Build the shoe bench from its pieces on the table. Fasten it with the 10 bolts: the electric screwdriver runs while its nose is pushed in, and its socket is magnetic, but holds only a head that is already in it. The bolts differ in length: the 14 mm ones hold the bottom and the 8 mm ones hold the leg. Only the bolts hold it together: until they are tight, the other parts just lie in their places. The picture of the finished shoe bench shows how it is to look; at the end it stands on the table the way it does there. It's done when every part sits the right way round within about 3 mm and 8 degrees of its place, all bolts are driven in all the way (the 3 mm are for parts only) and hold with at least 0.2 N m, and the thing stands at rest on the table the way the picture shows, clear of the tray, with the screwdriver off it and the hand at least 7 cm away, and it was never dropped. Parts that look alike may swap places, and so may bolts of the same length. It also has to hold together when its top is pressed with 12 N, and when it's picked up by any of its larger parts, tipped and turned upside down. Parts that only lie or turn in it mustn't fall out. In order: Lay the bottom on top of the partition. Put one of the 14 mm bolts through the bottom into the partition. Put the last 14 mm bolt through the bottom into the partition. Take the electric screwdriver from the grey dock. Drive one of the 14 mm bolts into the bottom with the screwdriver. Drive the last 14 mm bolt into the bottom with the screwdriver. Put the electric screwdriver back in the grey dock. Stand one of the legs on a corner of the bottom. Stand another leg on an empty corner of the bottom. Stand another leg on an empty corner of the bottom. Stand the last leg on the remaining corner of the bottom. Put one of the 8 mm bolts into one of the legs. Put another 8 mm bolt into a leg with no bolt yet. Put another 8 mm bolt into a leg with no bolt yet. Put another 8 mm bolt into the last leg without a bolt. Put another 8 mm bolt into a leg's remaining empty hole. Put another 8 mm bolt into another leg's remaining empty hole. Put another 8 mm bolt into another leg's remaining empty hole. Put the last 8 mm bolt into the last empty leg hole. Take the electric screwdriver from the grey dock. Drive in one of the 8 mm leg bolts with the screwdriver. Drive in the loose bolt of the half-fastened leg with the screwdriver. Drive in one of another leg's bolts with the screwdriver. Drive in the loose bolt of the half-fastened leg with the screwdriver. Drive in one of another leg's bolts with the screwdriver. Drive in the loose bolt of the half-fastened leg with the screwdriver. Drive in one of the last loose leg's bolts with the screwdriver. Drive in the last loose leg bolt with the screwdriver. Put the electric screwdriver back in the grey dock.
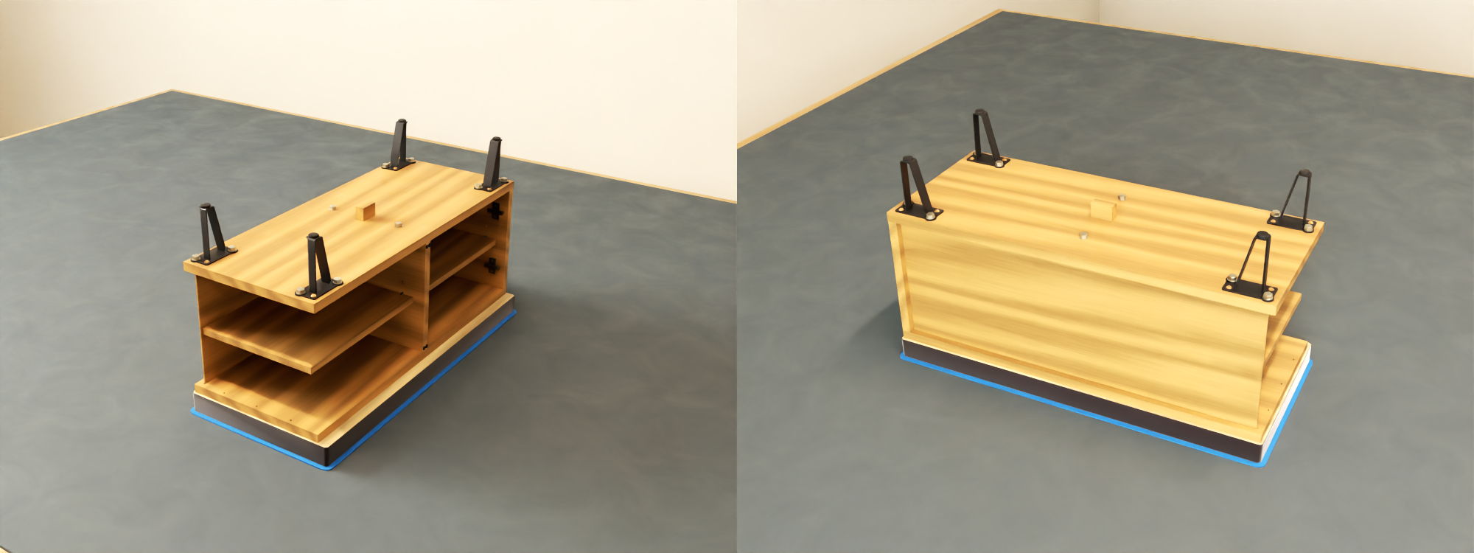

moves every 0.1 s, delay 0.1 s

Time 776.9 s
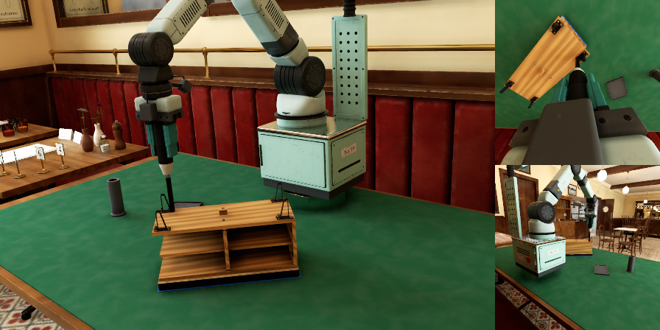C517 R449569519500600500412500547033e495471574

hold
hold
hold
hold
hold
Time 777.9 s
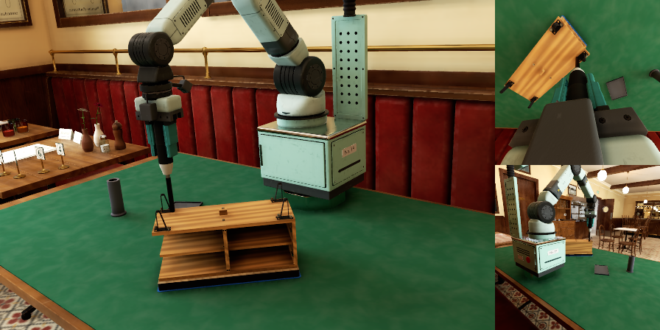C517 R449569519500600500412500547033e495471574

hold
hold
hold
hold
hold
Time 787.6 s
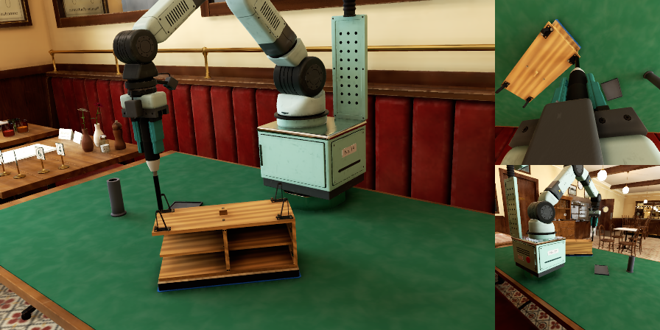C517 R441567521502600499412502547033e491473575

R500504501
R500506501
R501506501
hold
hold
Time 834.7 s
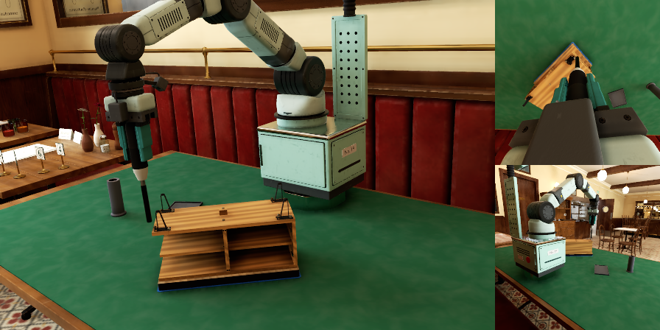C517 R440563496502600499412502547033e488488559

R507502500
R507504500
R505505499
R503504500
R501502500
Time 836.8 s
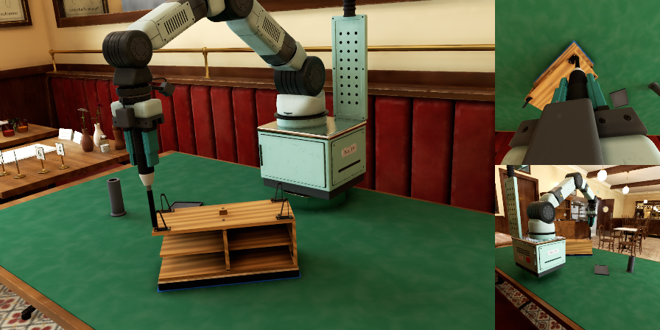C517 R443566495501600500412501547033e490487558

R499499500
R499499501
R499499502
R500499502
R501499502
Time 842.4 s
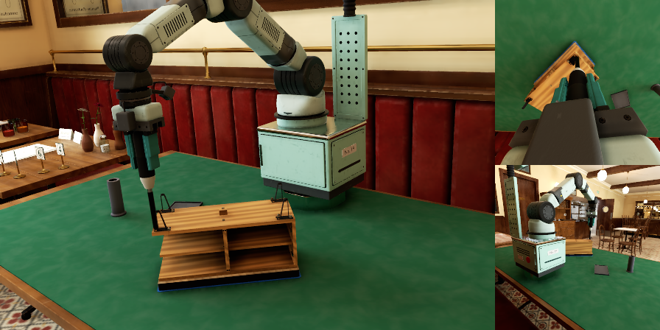C517 R443568496502600499412502547033e489487559

R500505500
hold
hold
hold
R500505501
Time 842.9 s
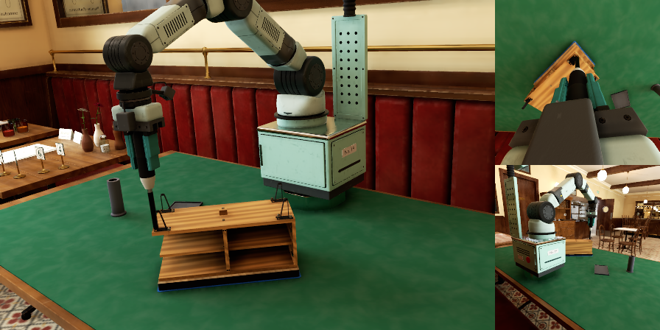C517 R443569496502600499412502547033e489487559

hold
R500506500
hold
hold
R500505501
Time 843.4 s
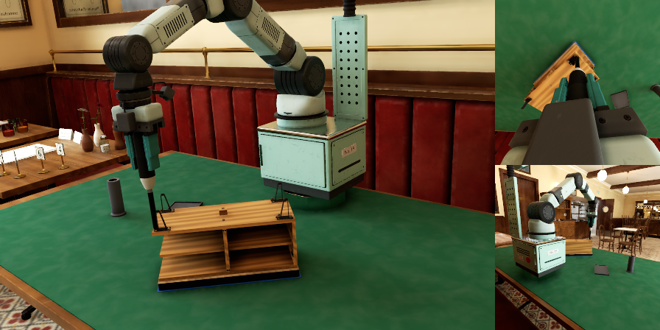C517 R443569496502600499411502546033e489487559

hold
hold
hold
hold
hold
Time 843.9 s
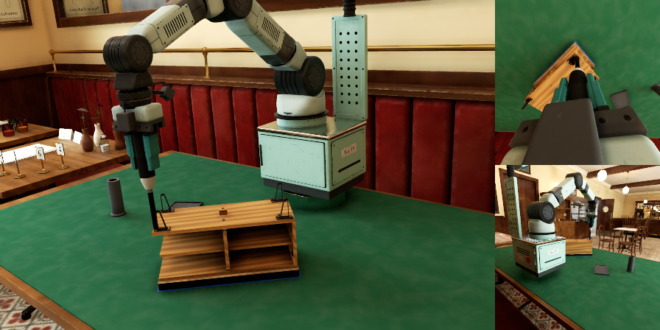C517 R443569496502600499412502547033e489487559

hold
hold
hold
hold
hold
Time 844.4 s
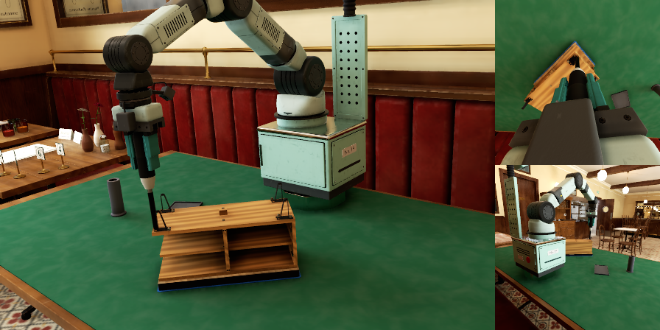C517 R443569496502600499412502547033e489487559

hold
hold
hold
hold
hold
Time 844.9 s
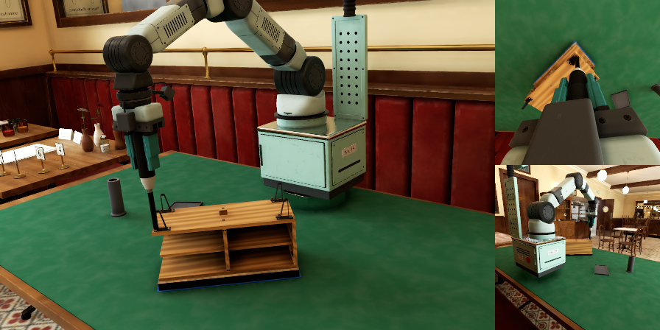C517 R443569496502600499412502547033e489487559

hold
hold
hold
hold
hold
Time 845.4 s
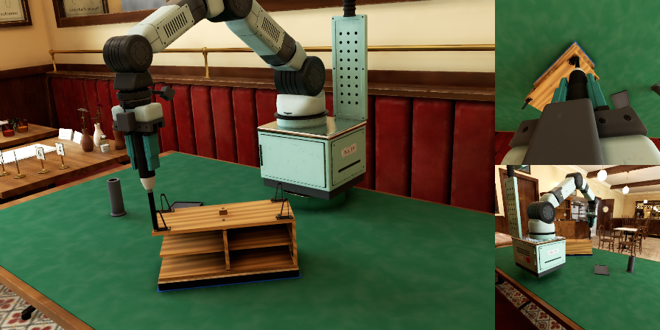C517 R443569496502600499412502547033e489487559

hold
hold
hold
hold
hold
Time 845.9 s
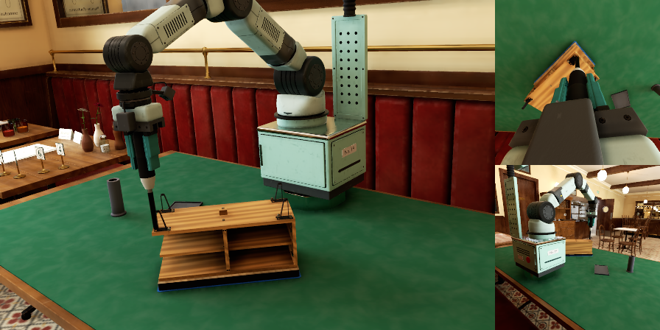C517 R443569496502600499412502547033e489487559

hold
hold
hold
hold
hold
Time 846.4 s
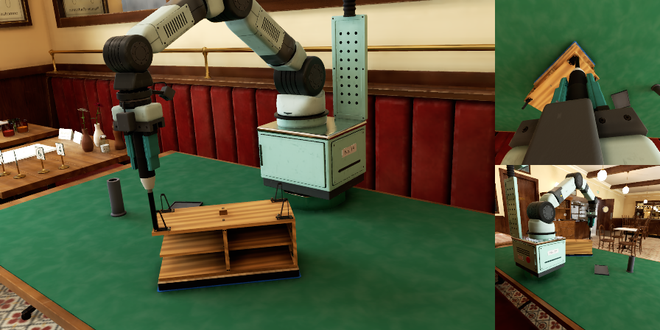C517 R443569496502600499412502547033e489487559

hold
hold
hold
hold
hold
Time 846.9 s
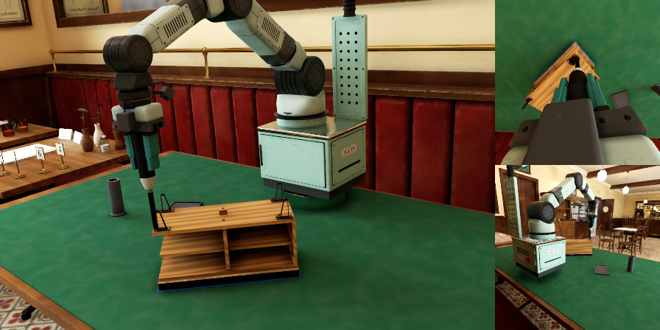C517 R443569496502600499412502547033e489487559

hold
hold
hold
hold
hold
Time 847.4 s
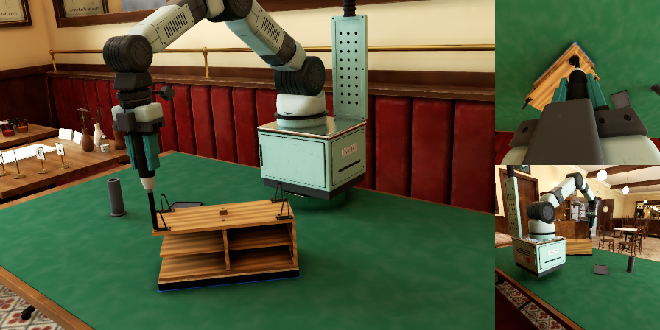C517 R443569496502600499412502547033e489487559

hold
hold
hold
hold
hold
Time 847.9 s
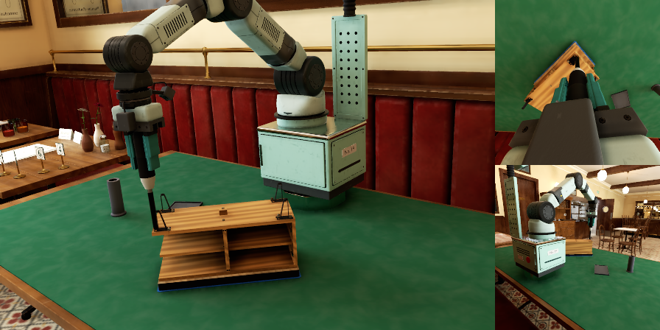C517 R443569496502600499412502547033e489487559

hold
hold
hold
hold
hold
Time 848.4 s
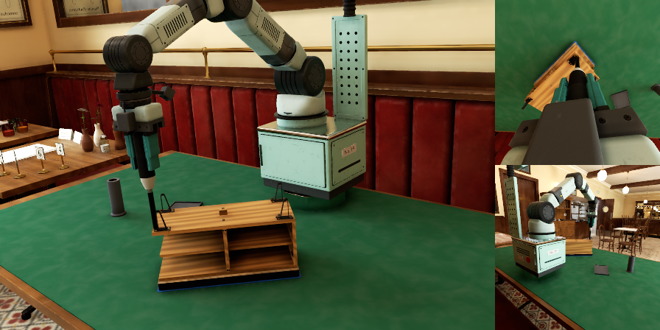C517 R443569496502600499412502547033e489487559

hold
hold
hold
hold
hold
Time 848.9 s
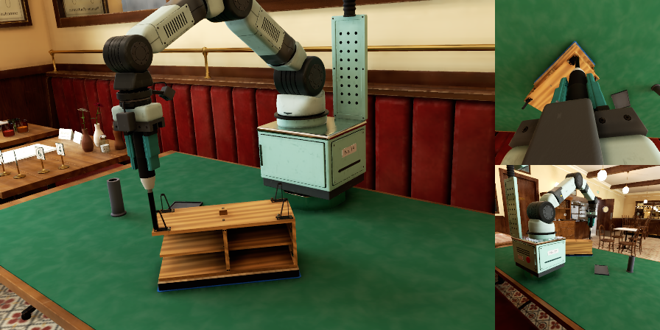C517 R443569496502600499412502547033e489487559

hold
hold
hold
hold
hold
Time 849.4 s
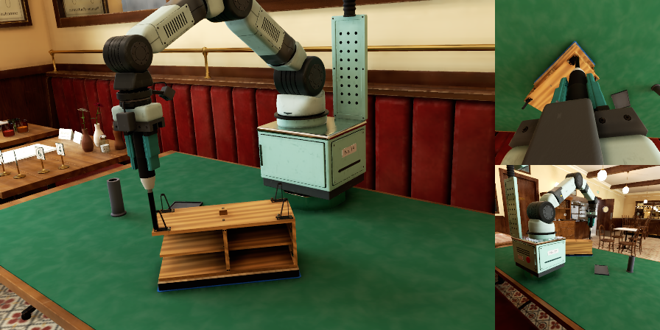C517 R443569496502600499412502547033e489487559

hold
hold
hold
hold
R500499501
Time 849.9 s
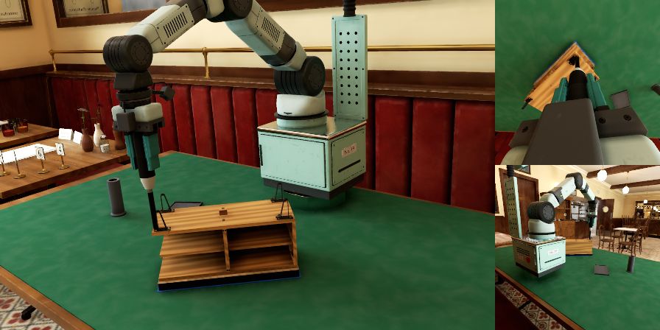C517 R443569496502600499412502547033e489487559

R500489501
R500475501
R502460501
R517464497
R538478493499500500500
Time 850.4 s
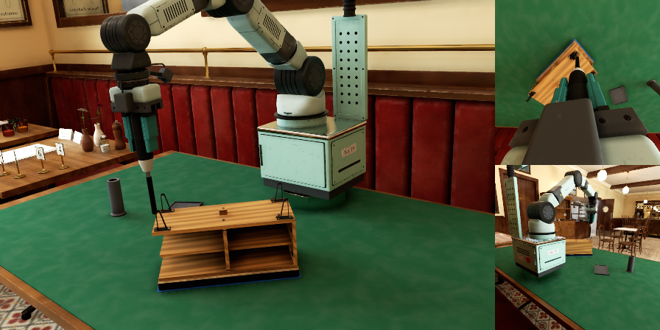C517 R445556496502600499412502547033e492482561

R551491492
R552497494500500500500
R553500495501500500500
R553501496
R554501499
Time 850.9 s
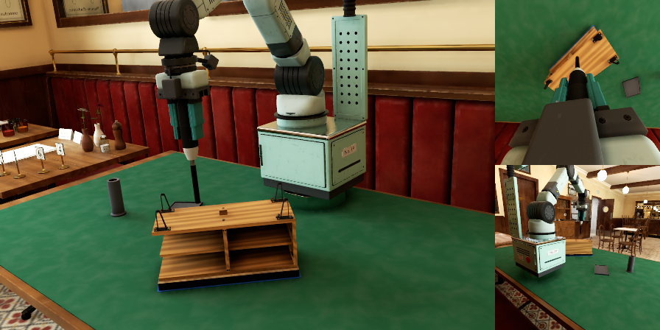C517 R474554494501600499412501547033e507471565

R553502503501500500500
R554502506
R552503508
R546506509500500501500
R540511509
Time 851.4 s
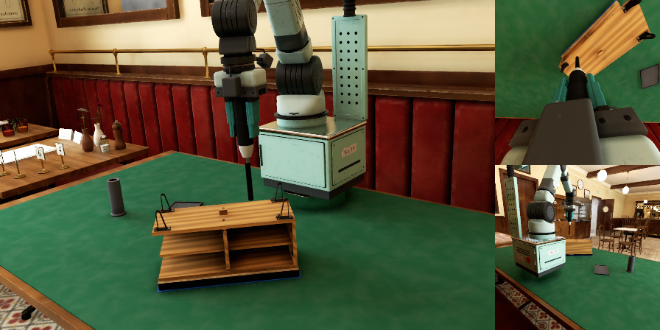C517 R500557499500600500412500547033e520464571

R526516506
R510520503
R501515501
R500507500
hold
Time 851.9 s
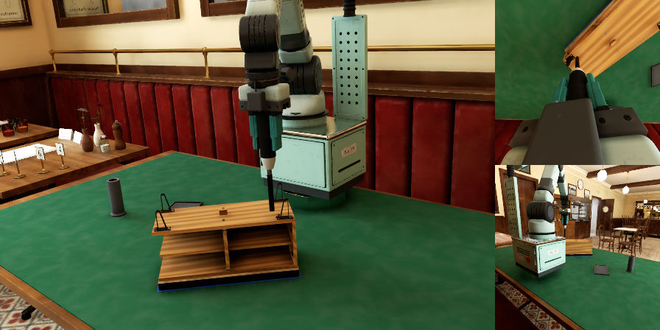C517 R507564501500600500412500547033e522464570

hold
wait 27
R502499499
R505500498
R507503498
R506505499
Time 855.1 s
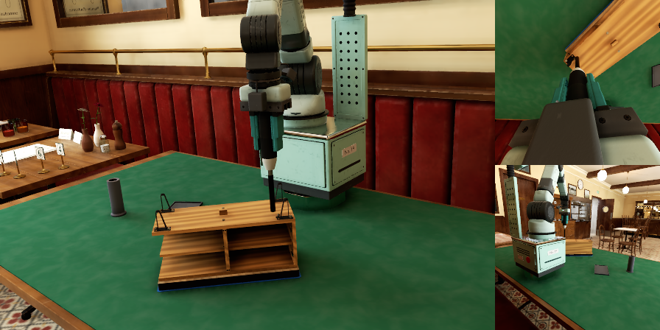C517 R508565500500600500412500547033e522464569

R504504499
R502502499
R500501500
R500502501
R500502501
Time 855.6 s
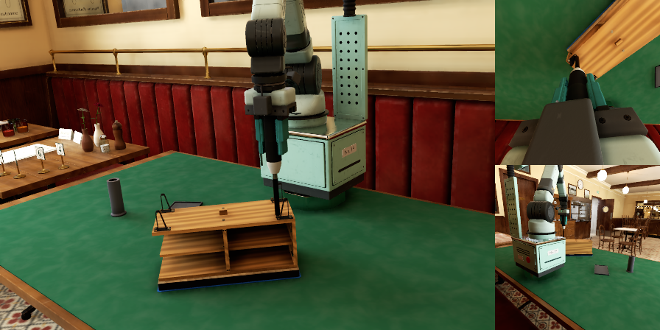C517 R510566500500600499412501547033e522465568

R500502501
hold
hold
hold
hold
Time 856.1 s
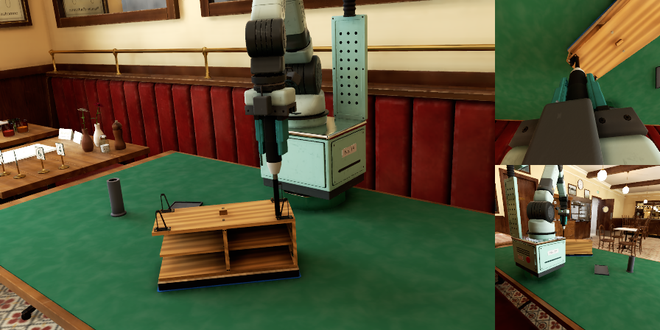C517 R510566500500600499412501547033e522465569

hold
hold
hold
hold
hold
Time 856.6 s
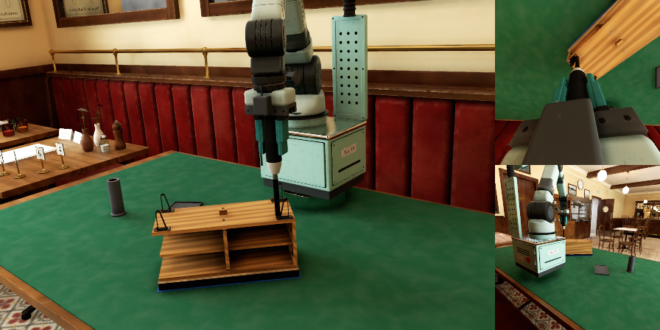C517 R510566500500600499412501547033e522465569

R500501500
R500501499
R500500499
R499500500
R498500501
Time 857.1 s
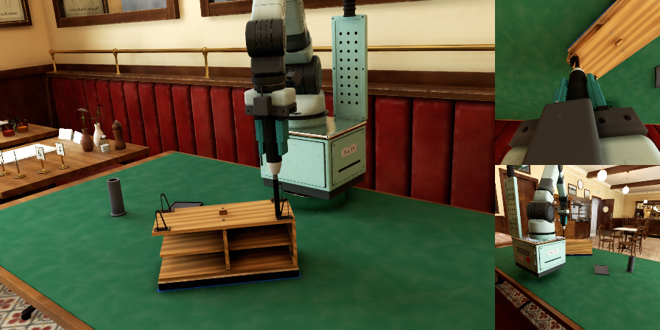C517 R510566499500600500412500547033e522465568

R498499502
hold
R500500502
R501499501
R501499501
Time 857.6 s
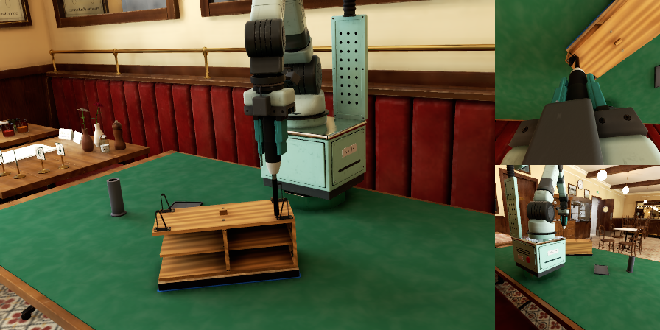C517 R510567500500600500412500547033e522465569

R501499501
R502500500
hold
R502500499
R501500499
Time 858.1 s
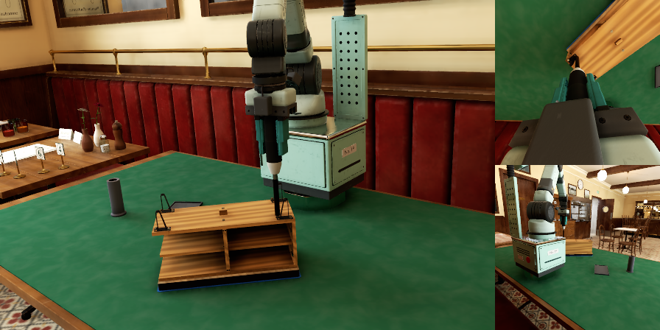C517 R510567500499600499412500547033e523465568

R501500498
R500500498
R499500498
R499499500
R500499501
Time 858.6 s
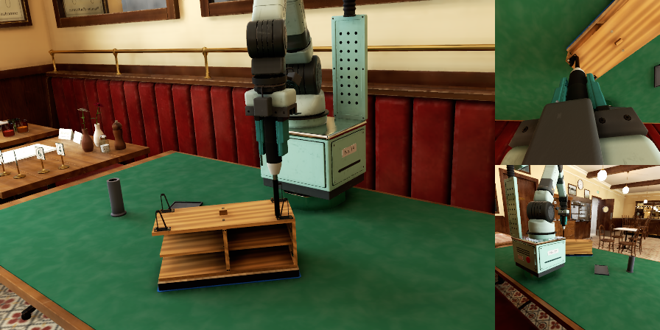C517 R510567500500600501412500547033e522465568

R500499501
hold
hold
hold
hold
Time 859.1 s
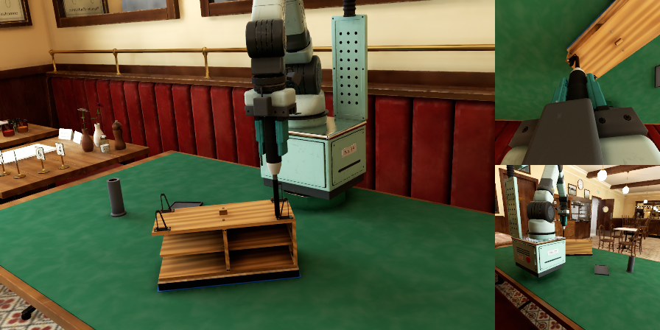C517 R510567500500600500412500547033e522465568

hold
hold
hold
hold
hold
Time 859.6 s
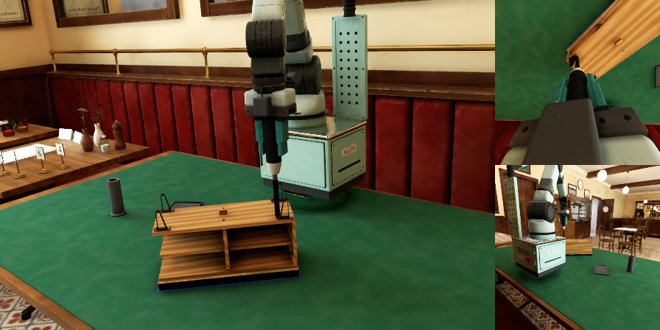C517 R510567500500600500412500547033e522465568

hold
R500501501
R500503501
R501506501
hold
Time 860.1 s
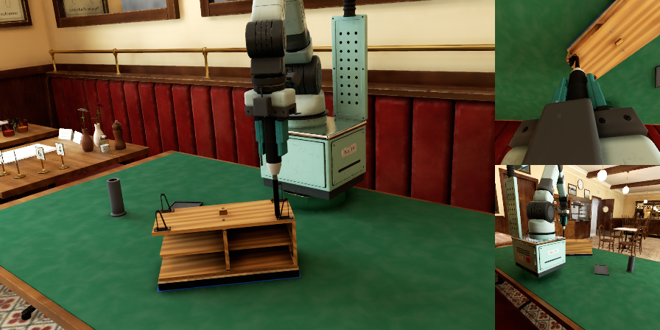C517 R510567500500600500412500547033e522465568

R500504501
R500504501
hold
hold
R500505501
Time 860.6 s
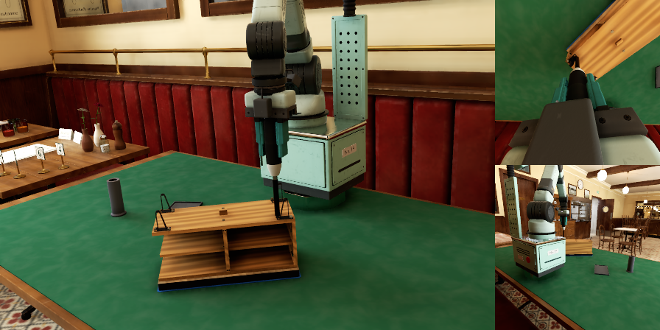C517 R510568500500600500412500547033e522465568

hold
hold
hold
R501505501
hold
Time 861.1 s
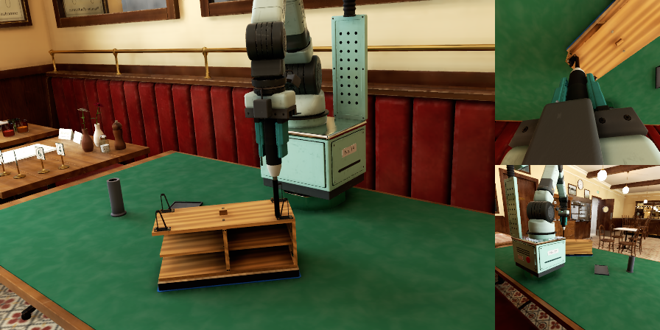C517 R510568500500600499412500547033e522465568

hold
hold
hold
R500505501
hold
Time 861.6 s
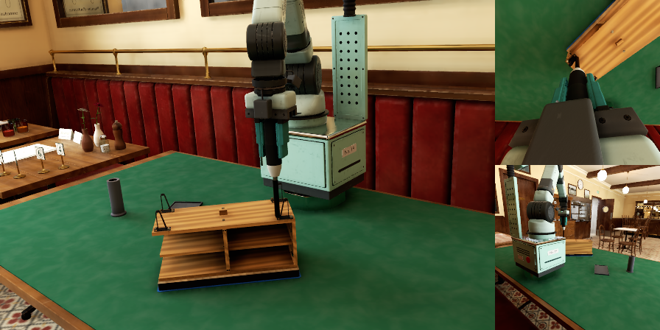C517 R510568500500600499412500547033e522465568

hold
hold
hold
R501505501
hold
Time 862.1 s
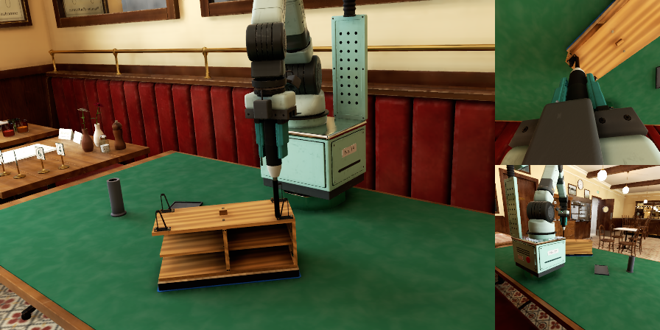C517 R510568500500600500412500547033e522465568

hold
R500505501
hold
hold
hold
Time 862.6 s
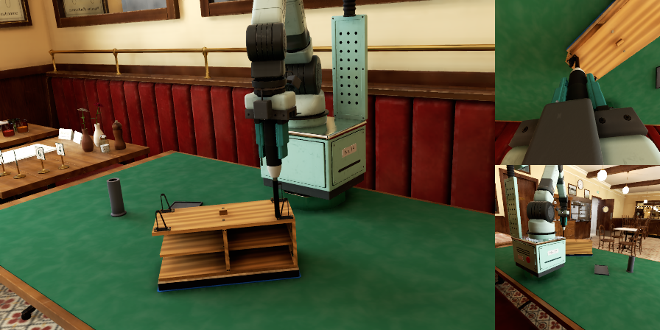C517 R510569500500600500412500547033e522465568

hold
hold
R501505501
hold
hold
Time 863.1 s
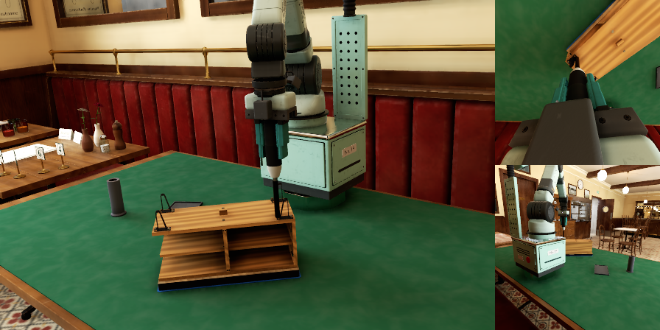C517 R510569500500600499411500546033e522465567

R500505501
hold
hold
hold
hold
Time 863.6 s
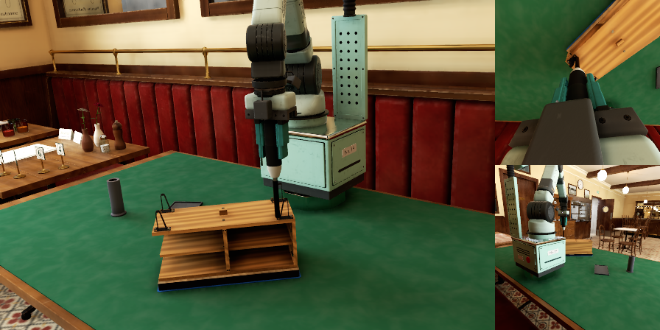C517 R510569500500600500412500547033e522465567

hold
hold
hold
hold
hold
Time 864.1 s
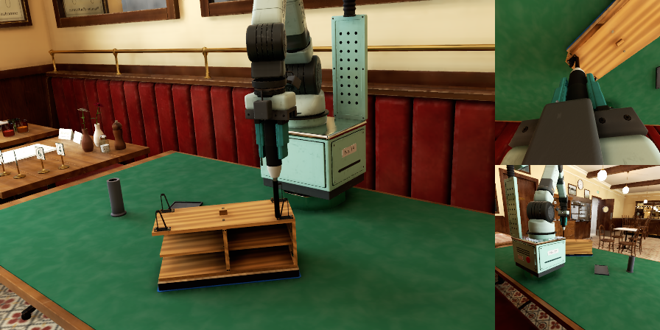C517 R510569500500600500412500547033e522465567

hold
hold
hold
hold
hold
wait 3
